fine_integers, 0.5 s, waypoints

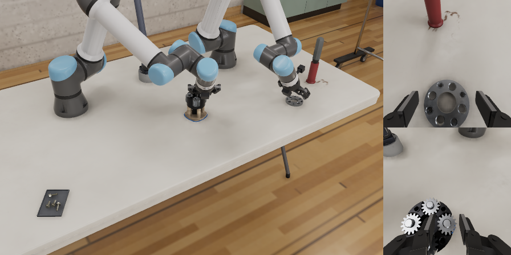R 416 50 121, -55 33 -77, 51 86 0, 40. L 545 480 46, -16 61 -77, 97 26 1, 85. Camera 1531 -727 985, -66 43 -61, 54 84 1
41631,5016,12148,-6519,-23685,-2360,3965,54550,47964,4625,-15455,-20183,-5611,8539

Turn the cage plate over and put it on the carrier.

42175,4441,16233,-4858,-25019,-2660,7962,54519,47797,1839,-15401,-20163,-5692,8540
